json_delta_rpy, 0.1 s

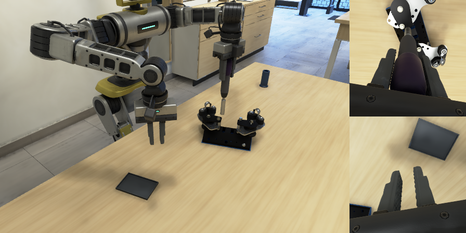R 468 -340 180, 0 0 -100, -65 -76 0, 18. L 482 11 273, 0 0 -100, 18 98 0, 35. Base. Camera 919 -796 638, -55 66 -51, 77 64 0

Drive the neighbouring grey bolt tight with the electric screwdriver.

{"left": {"position": {"x": -0.3, "y": -1.0, "z": -0.1}, "rotation": {"roll": 0.0, "pitch": -0.1, "yaw": 0.7}, "grip": 0.22}}
